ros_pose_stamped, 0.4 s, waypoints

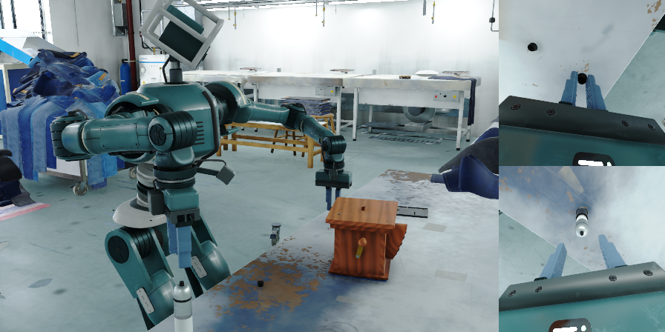R 448 -584 273, 0 0 -100, 76 -65 0, 56. L 406 315 79, 0 0 -100, -100 -9 0, 16. Base. Camera 946 -1248 623, -46 85 -24, 88 47 -2
right_pose: {position: {x: 0.4476, y: -0.5844, z: 0.2726}, orientation: {x: 0.907, y: 0.421, z: 0.002, w: 0.001}}
right_gripper: {position: 0.0556}
left_pose: {position: {x: 0.4061, y: 0.3152, z: 0.0794}, orientation: {x: -0.737, y: 0.676, z: 0.000, w: 0.000}}
left_gripper: {position: 0.0155}
base: {forward: 0.0000, left: 0.0000, turn_left: 0.000}

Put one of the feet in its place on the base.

left_pose: {position: {x: 0.4301, y: 0.2450, z: 0.2122}, orientation: {x: -0.731, y: 0.682, z: 0.000, w: 0.001}}
left_gripper: {position: 0.0129}
base: {forward: 0.0000, left: -0.0001, turn_left: 0.000}
